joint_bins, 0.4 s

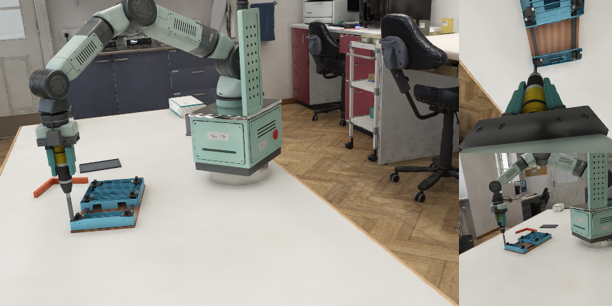R joints -58 57 21 69 -21 57 -41, 215 541 937, 0 0 -100, -84 -54 0, 34. Camera -783 1411 1347, 48 -83 -30, -87 -48 -6

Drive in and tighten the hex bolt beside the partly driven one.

129 128 128 130 128 125 128 1
